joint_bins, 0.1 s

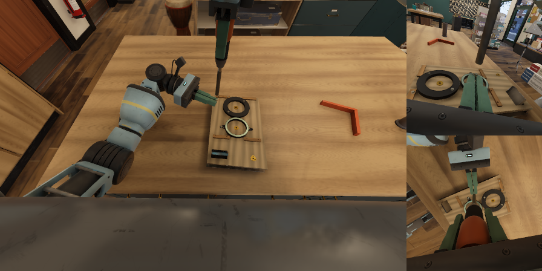R joints 139 13 -85 74 -75 103 -11, 547 -40 295, 0 1 -100, 97 -26 0, 37. L joints 78 2 -23 60 100 -95 102, 550 -29 116, -36 -92 -15, -93 37 0, 2. Torso joints 347. Base. Camera 202 1 472, 51 1 -86, 1 -100 0

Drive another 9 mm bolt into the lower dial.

128 128 128 128 128 128 128 1 128 128 128 130 128 128 130 1 128 128 128 128
